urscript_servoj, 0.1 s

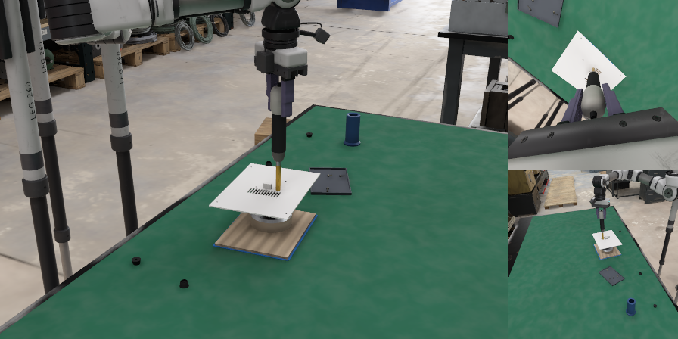R joints 63 101 -83 111 -77 93 -11, 691 -46 275, 0 0 -100, 87 -49 -1, 34. Torso joints 681. Base. Camera 1208 -1126 670, -43 81 -40, 88 47 -1
servoj([1.0939, 1.7582, -1.4424, 1.9380, -1.3447, 1.6203, -0.1901])
rq_move(175)
set_torso([0.681])
set_base([0.000, 0.000, 0.0000])

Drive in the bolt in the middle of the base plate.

servoj([1.0946, 1.7628, -1.4418, 1.9383, -1.3465, 1.6220, -0.1890])
rq_move(255)
